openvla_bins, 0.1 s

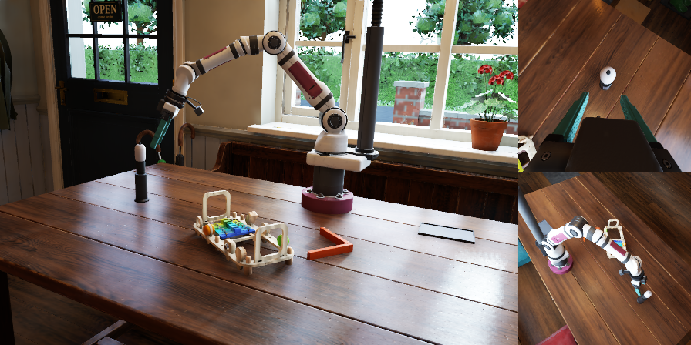R -331 -97 1454, -45 87 21, 0 -23 97, 60. Camera 471, 3 -97 -24

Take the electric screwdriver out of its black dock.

128 133 129 128 128 128 193
